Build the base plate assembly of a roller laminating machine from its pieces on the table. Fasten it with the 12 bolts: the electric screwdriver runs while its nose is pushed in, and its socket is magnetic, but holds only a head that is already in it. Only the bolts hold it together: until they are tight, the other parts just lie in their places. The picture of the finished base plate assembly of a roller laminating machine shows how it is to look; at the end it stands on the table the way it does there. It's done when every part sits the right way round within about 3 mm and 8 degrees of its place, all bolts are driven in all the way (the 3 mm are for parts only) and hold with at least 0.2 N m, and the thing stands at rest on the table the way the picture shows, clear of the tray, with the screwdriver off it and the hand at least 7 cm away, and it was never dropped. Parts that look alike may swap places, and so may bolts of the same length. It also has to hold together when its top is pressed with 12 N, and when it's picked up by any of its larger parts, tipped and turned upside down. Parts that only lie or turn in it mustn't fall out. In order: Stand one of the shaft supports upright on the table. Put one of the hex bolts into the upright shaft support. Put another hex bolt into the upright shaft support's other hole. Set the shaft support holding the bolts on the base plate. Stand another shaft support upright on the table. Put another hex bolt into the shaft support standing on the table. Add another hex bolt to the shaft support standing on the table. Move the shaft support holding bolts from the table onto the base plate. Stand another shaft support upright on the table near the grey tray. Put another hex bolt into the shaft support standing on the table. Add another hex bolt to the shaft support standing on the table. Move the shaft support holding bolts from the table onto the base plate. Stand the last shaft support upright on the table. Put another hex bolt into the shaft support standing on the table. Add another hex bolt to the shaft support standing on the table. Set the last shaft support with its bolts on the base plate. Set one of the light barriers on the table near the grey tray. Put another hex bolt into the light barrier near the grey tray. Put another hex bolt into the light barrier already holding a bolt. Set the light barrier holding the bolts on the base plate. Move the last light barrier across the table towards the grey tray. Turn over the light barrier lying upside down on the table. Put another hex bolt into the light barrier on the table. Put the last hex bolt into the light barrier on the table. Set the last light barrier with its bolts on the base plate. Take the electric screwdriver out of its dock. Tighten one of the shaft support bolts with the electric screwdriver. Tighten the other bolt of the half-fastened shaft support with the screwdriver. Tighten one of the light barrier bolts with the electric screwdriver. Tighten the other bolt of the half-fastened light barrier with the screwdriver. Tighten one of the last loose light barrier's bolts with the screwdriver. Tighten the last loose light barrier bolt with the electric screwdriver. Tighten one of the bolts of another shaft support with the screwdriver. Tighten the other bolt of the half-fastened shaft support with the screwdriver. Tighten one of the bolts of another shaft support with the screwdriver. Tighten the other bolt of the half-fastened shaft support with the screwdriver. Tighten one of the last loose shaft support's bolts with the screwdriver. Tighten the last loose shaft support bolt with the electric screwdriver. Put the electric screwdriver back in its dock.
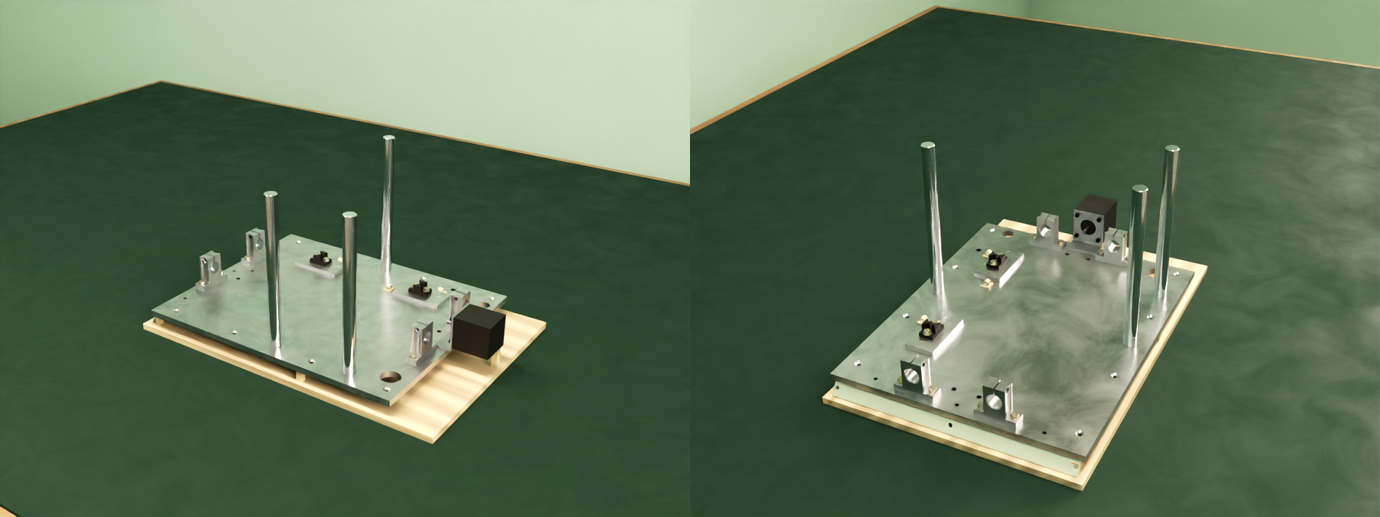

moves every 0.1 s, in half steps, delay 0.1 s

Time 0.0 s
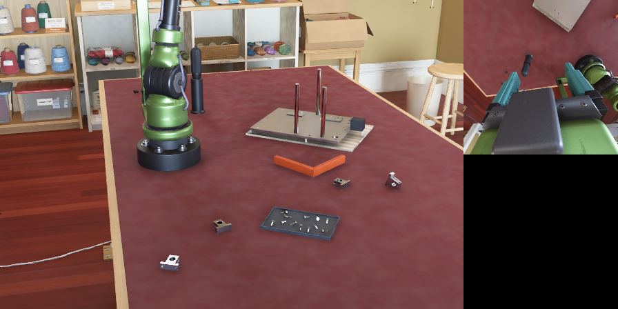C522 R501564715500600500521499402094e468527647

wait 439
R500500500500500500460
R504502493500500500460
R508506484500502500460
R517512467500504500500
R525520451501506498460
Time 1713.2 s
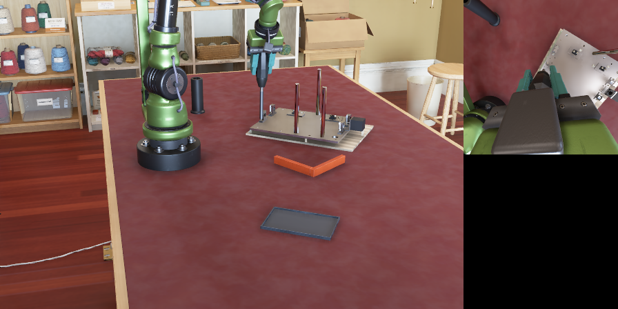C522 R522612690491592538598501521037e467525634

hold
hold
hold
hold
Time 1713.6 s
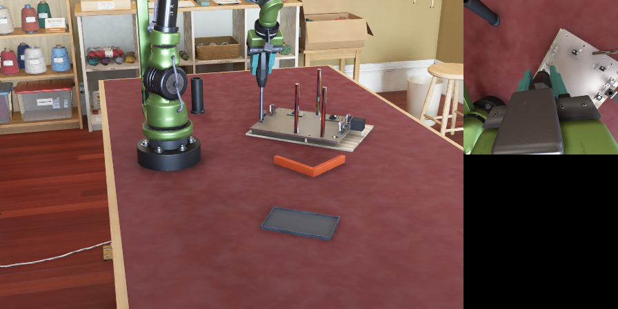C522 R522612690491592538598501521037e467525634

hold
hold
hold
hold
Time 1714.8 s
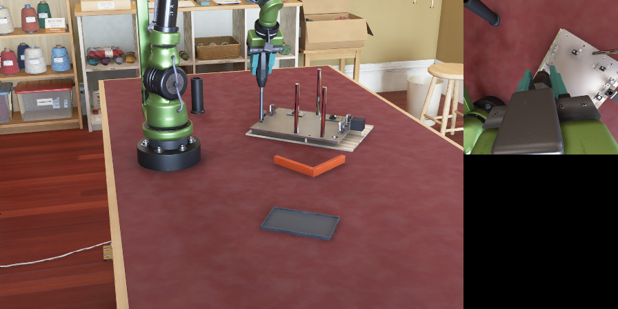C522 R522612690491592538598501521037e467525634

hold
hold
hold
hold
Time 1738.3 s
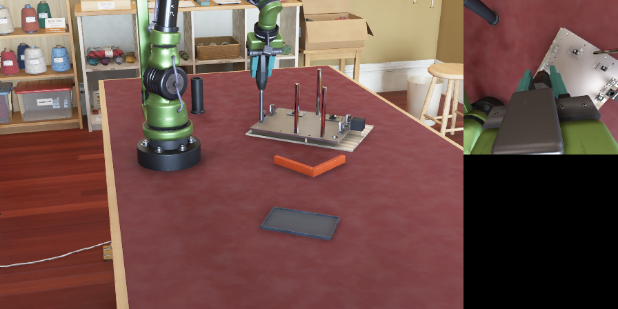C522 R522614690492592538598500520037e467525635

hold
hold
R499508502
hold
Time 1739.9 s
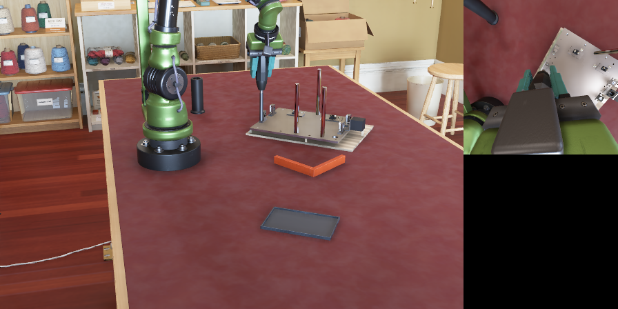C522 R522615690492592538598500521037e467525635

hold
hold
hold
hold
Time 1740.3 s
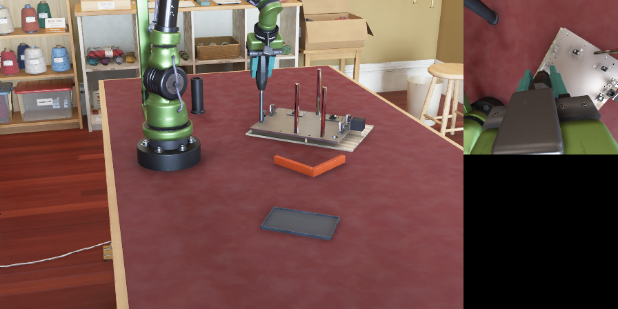C522 R522615690492592538598500521037e467525635

hold
R500506500
R498502499
R498494499
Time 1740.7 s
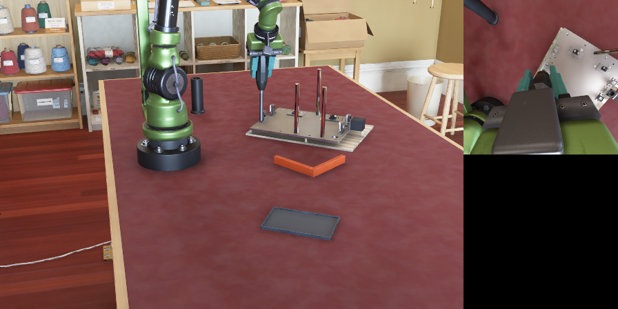C522 R522615690492592538598501521037e467525635

R498486499
R500474500
R499458502
R502458510
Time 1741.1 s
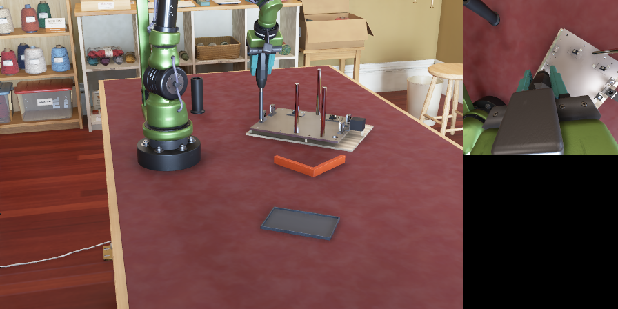C522 R522609690491592538598501520037e465525633

R508466519
R511478527
R510490529501500498500
R508498525
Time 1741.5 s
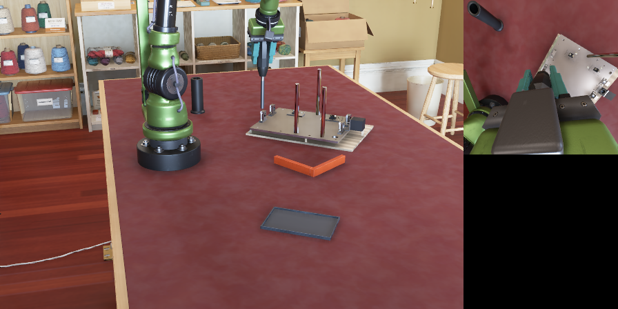C522 R524605694491592538598501521037e466525635

R506502515
R504502508
hold
hold
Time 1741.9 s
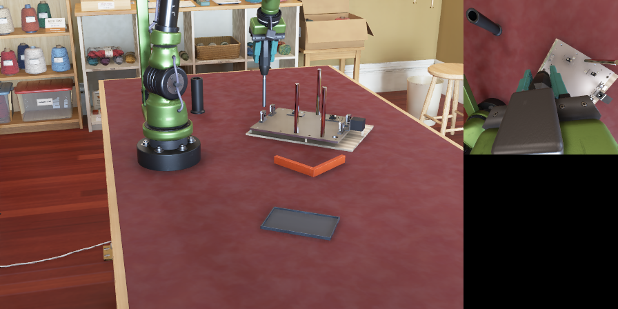C522 R525605697492592538598500520037e468525636

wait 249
R501500498
R503504497
R503510497
R504514495
R504516495
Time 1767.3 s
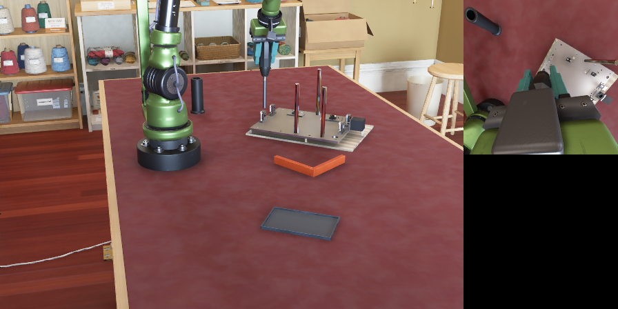C522 R525607697492592538598500520037e468525636

R501520498
R498518499
R498512499
R500504500
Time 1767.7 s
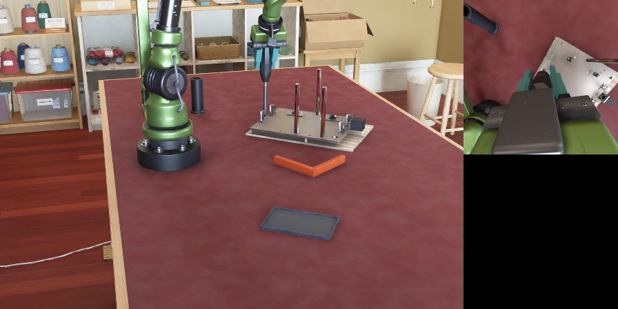C522 R525611696492592538598500520037e470526637

R500502500
R498502499
R500502500
R500500500
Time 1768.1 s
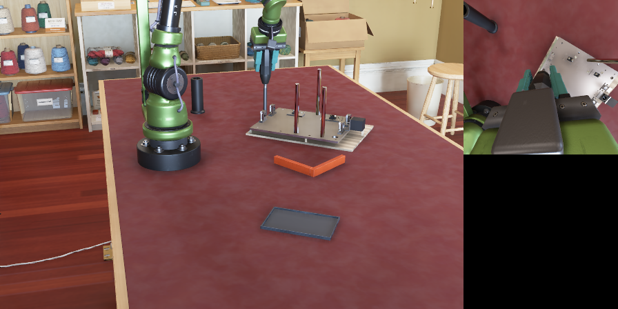C522 R525612696492592538598500520037e470526638

R498500499
hold
hold
R500500500
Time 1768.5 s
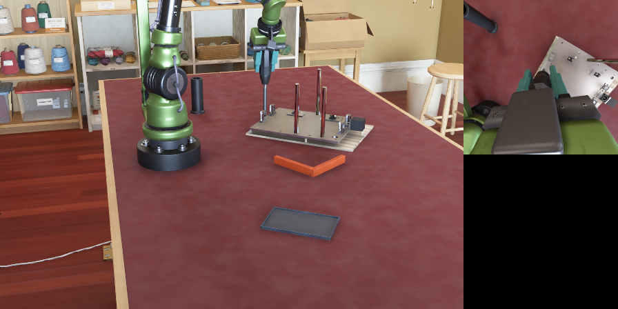C522 R525612696492592538598500520037e470526637

hold
R502500501
hold
R500500500
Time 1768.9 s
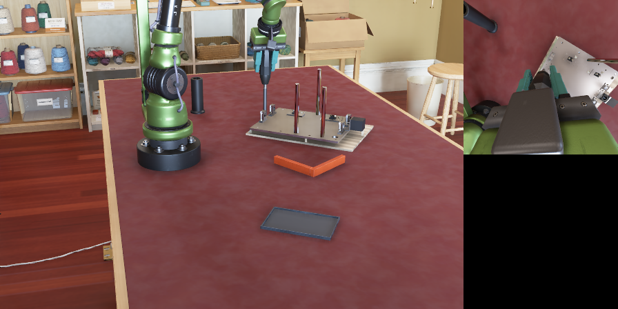C522 R525612696492592538598500520037e470526638

hold
R498500499
hold
hold
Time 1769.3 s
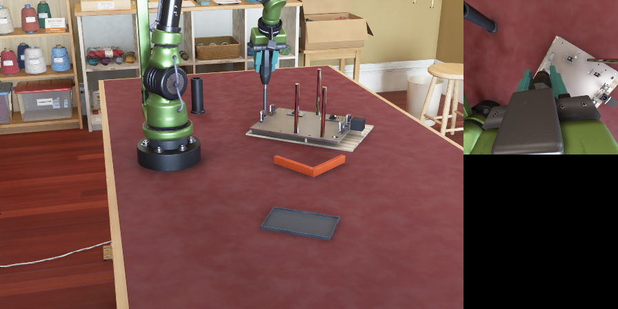C522 R525612696492592538598500520037e470526637

R501500498
hold
hold
R502502501
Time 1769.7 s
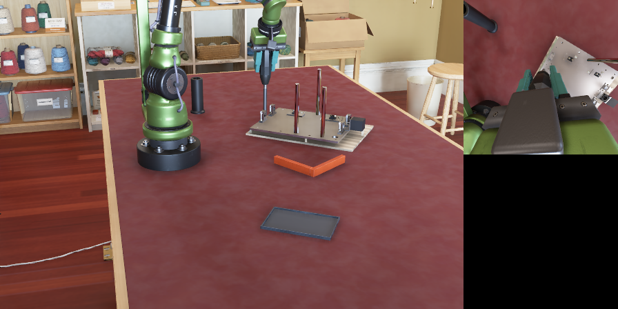C522 R525612696492592538598500520037e470526637

R502504501
hold
hold
hold
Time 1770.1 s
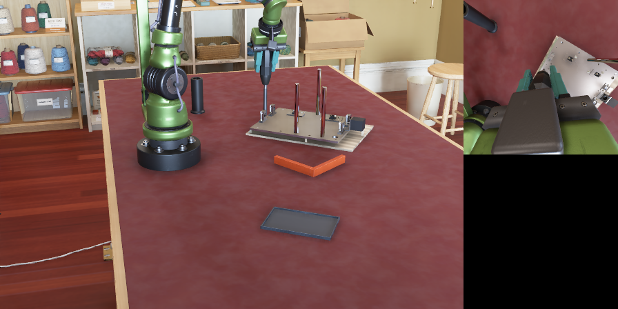C522 R526612696492592538598500520037e470526638

hold
hold
hold
hold
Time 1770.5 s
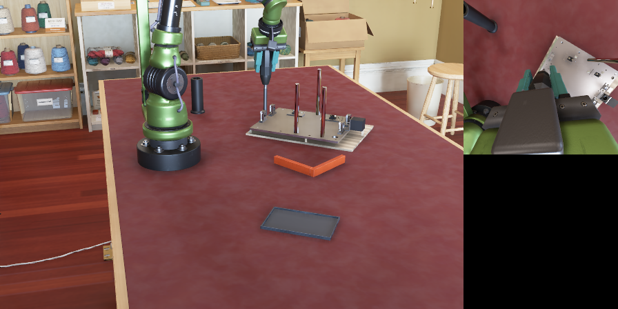C522 R526612696492592538598500520037e470526638

hold
hold
hold
hold
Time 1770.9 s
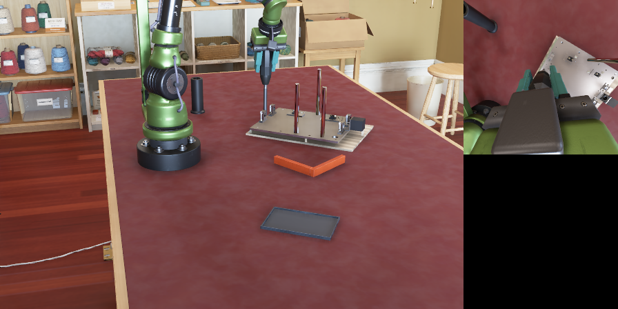C522 R526612696492592538598500520037e470526638

hold
hold
hold
hold
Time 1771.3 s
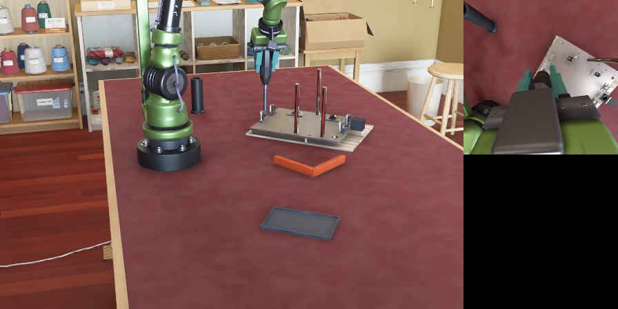C522 R526612696492592538598500520037e470526638

hold
hold
hold
hold
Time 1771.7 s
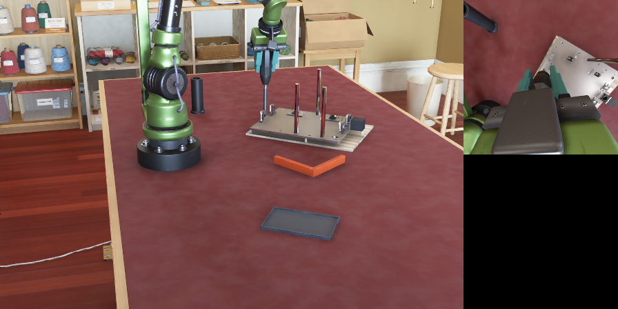C522 R526612696492592538598500520037e470526638

hold
hold
hold
hold
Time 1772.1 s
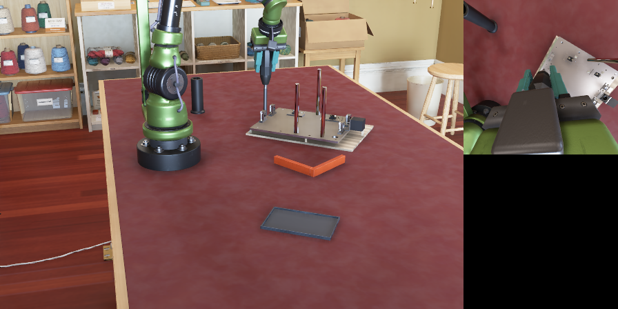C522 R526612696492592538598500520037e470526638

hold
hold
hold
hold
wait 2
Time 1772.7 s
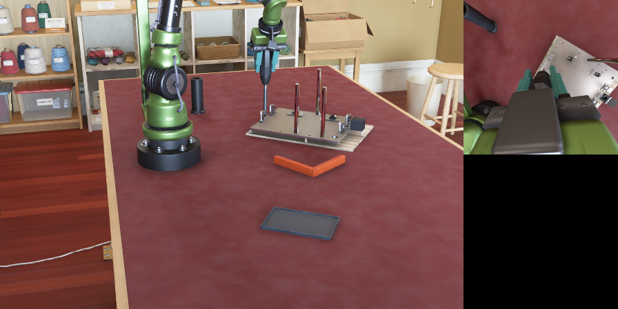C522 R526612696492592538598500520037e470526638

hold
hold
hold
hold
hold
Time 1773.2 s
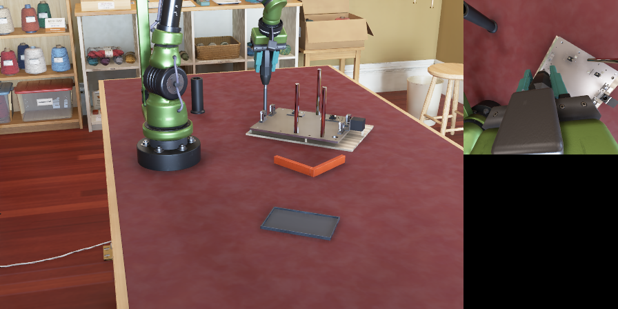C522 R526612696492592538598500520037e470526638

hold
hold
hold
hold
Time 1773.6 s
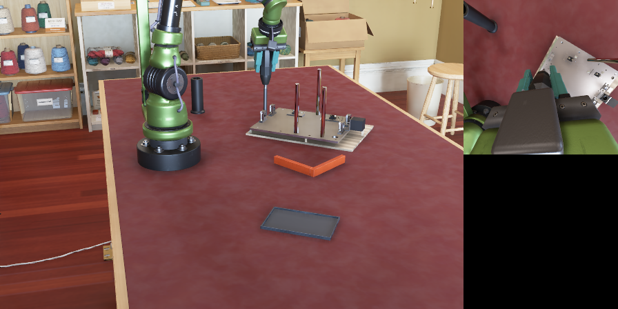C522 R526612696492592538598500520037e470526638

hold
hold
hold
hold
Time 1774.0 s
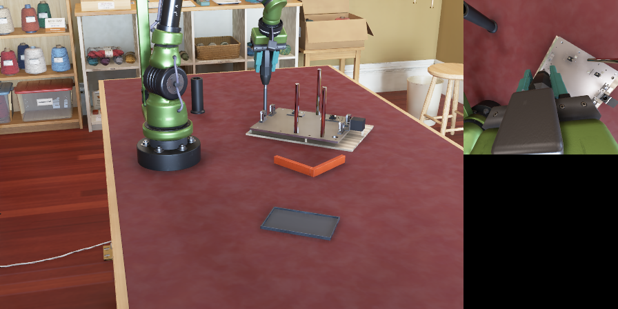C522 R526612696492592538598500520037e470526638

hold
hold
hold
hold
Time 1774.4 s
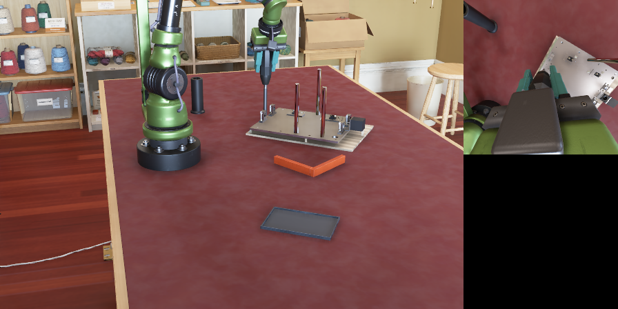C522 R526612696492592538598500520037e470526638

hold
hold
hold
hold
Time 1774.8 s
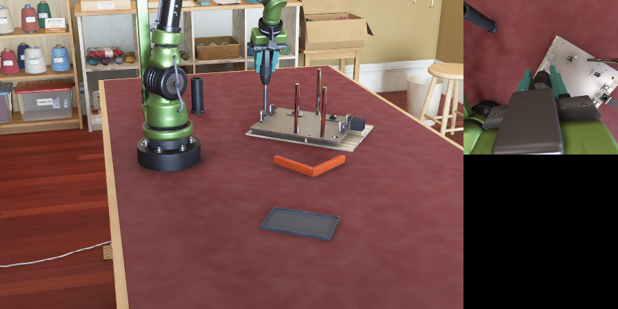C522 R526612696492592538598500520037e470526638

hold
hold
hold
hold
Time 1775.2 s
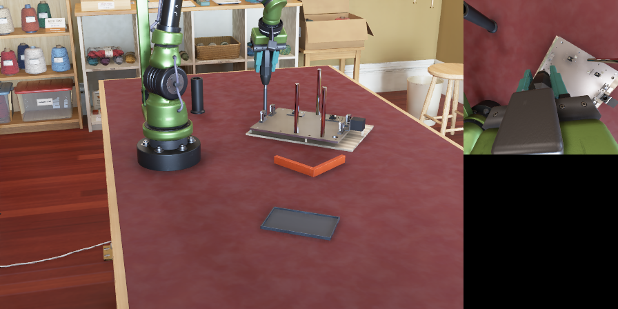C522 R526612696492592538598500520037e470526638

hold
hold
hold
hold
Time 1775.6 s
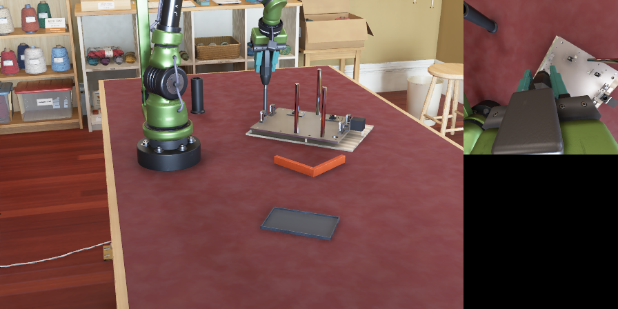C522 R526612696492592538598500520037e470526638

hold
hold
hold
hold
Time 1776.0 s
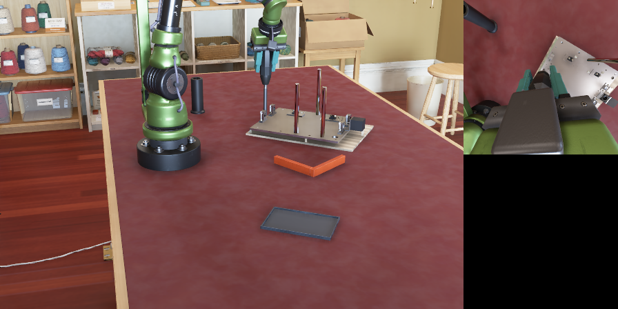C522 R526612696492592538598500520037e470526638

hold
hold
hold
hold
hold
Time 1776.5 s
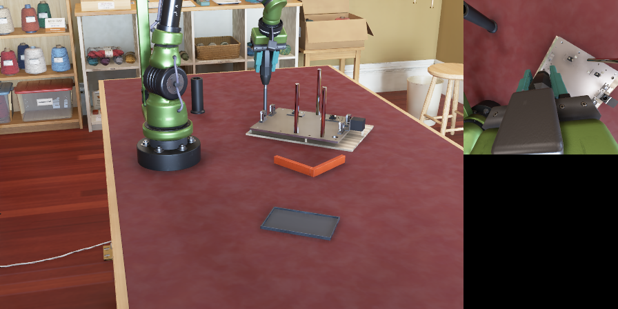C522 R526612696492592538598500520037e470526638

hold
hold
hold
hold
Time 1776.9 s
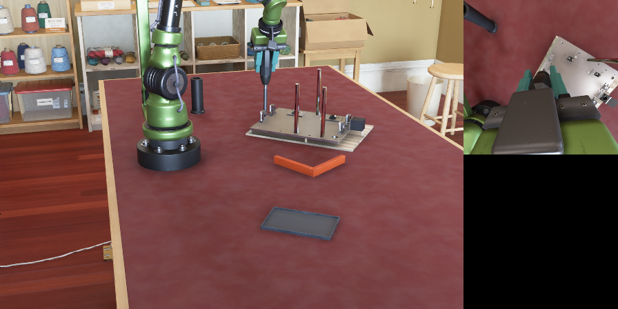C522 R526612696492592538598500520037e470526638

hold
hold
hold
hold
hold
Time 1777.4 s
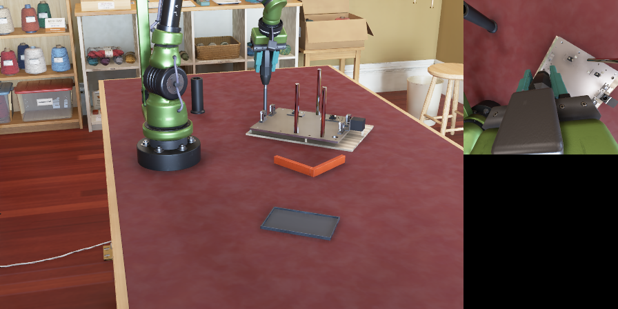C522 R526612696492592538598500520037e470526638

hold
hold
hold
hold
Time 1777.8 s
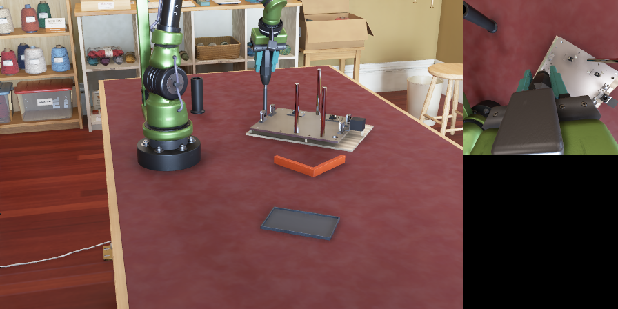C522 R526612696492592538598500520037e470526638

hold
hold
hold
R500504500
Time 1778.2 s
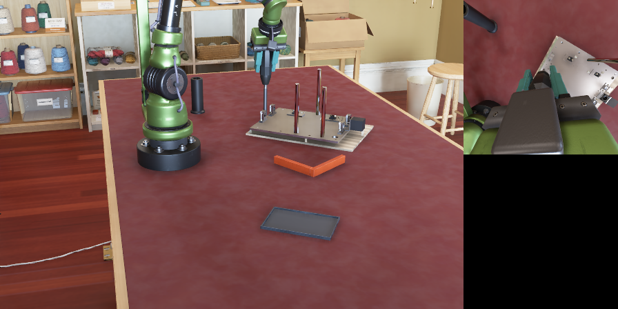C522 R526612696492592538598500520037e470526638

R500506500
hold
R500506500
hold
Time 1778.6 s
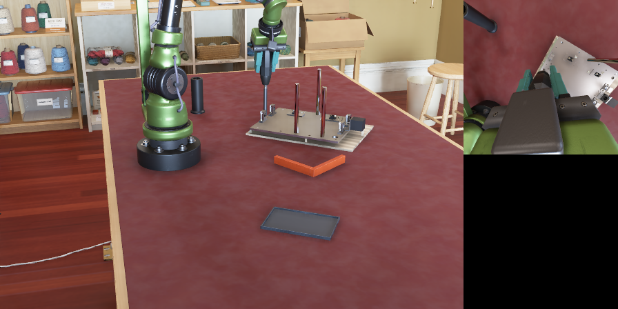C522 R526612696492592538598500520037e470526638

R497508500
hold
R499506502
hold
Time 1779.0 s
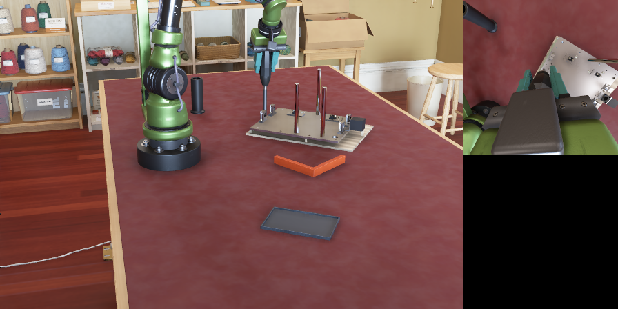C522 R525613696492592538598500521037e470526638

R500506500
hold
R500508500
hold
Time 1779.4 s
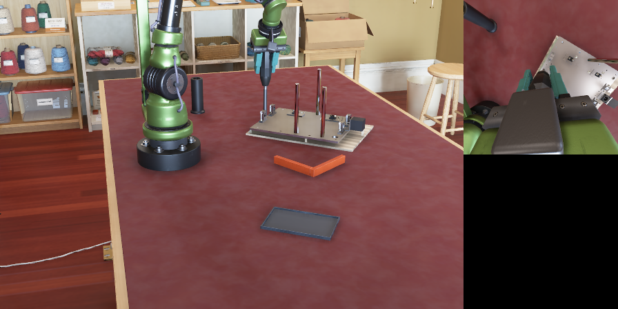C522 R525613696492592538598500521037e470526638

hold
hold
R500508500
hold
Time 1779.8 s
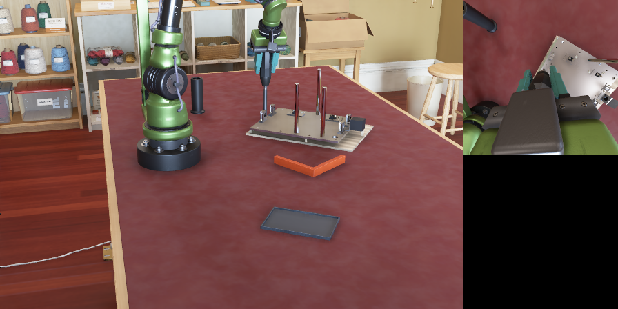C522 R525614696492592538598500520037e471526638

hold
hold
R500508500
hold
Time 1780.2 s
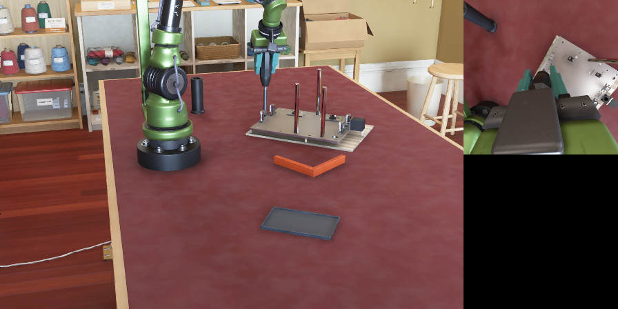C522 R525614696492592538598500520037e471526638

hold
hold
hold
R500508500
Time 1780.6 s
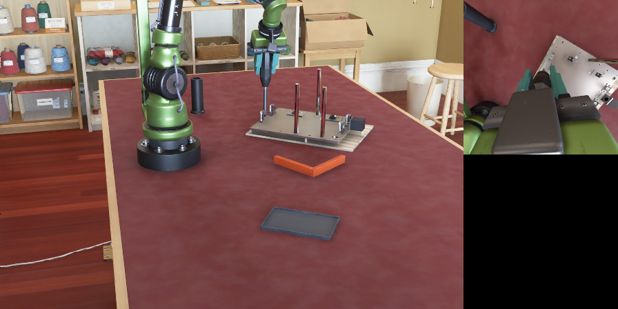C522 R526614696492592538598500520037e471526638

hold
hold
hold
R500508500
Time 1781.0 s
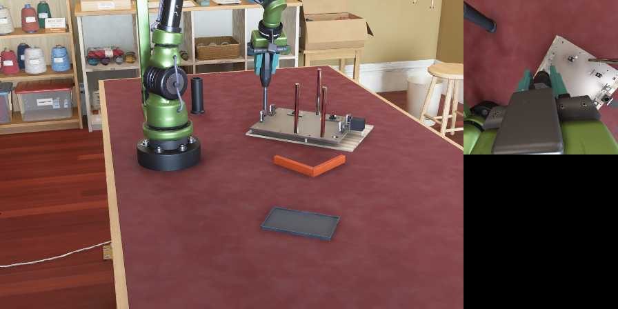C522 R526614696492592538598500520037e471526638

hold
hold
hold
R500508500
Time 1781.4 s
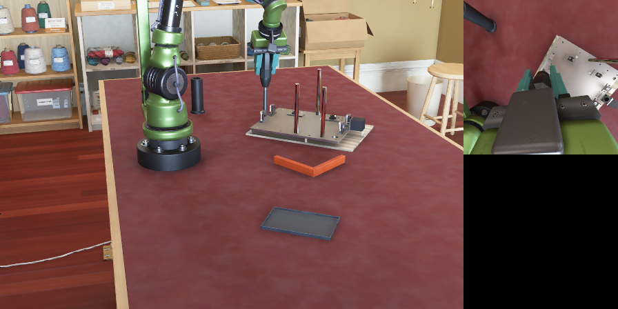C522 R526614696492592538598500520037e471526638

hold
hold
R500508500
hold
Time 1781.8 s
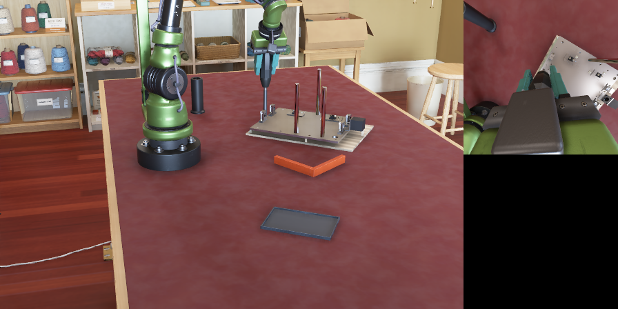C522 R526614696492592538598500520037e471526638

hold
R500508500
hold
hold
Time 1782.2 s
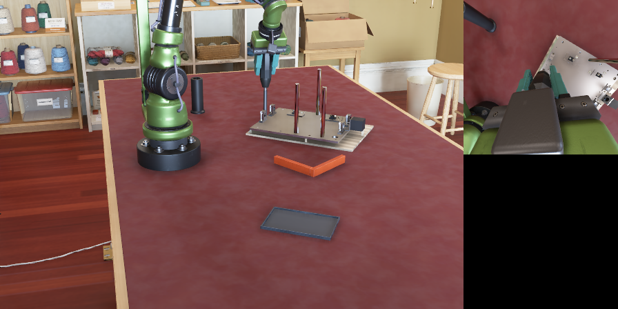C522 R526614696492592538598500520037e471526638

hold
hold
hold
R500508500
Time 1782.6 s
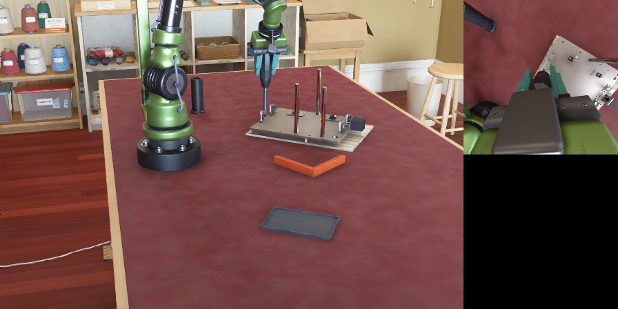C522 R526614696492592538598500520037e471526638

hold
hold
hold
hold
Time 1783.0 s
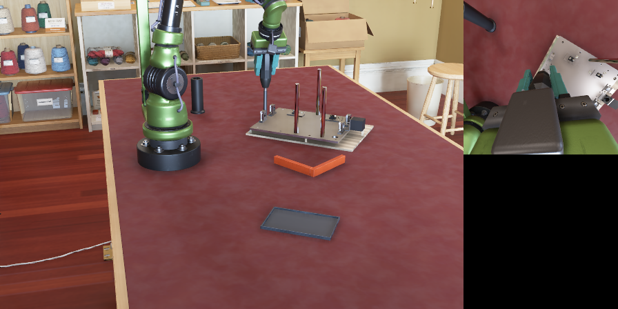C522 R526615696492592538598500520037e471526639

hold
hold
hold
hold
